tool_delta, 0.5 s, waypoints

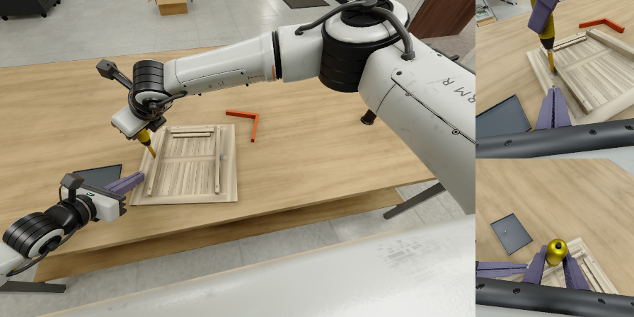R -275 400 376, -52 78 34, 54 0 84, 32. L -298 514 292, 25 57 78, 95 0 -31, 2. Base. Head -12 55. Camera 541, 0 82 58, 100 0 0

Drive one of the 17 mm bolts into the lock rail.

R497500504500500500468 L497499501500499500498
